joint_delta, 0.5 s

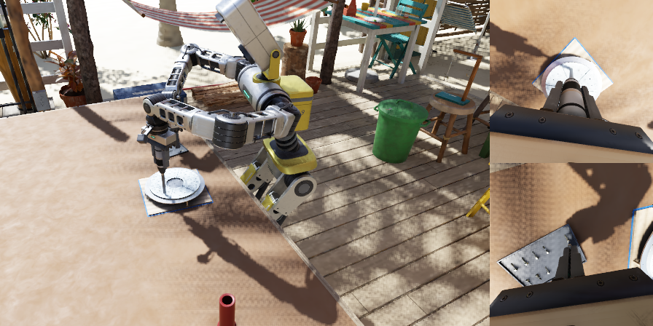R joints 97 52 -115 117 -86 61 -126, 367 -162 36, -5 21 -98, -13 97 22, 2. L joints 109 39 -104 99 -76 87 -85, 454 165 175, 0 0 -100, 62 -78 0, 33. Torso joints 327. Base. Camera 498 1232 873, -25 -79 -55, -96 28 4

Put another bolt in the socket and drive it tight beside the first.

R383561582424765375565499 L492502495504493489501490 T505 B500500500
